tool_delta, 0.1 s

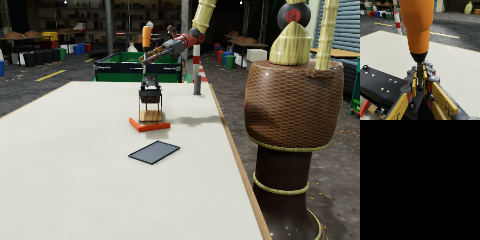R -149 164 1310, -82 38 -44, -48 -3 87, 9. Base. Camera 400, 0 31 95, 100 -1 0

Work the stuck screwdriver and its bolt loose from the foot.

R500500500500500500495 B500500500
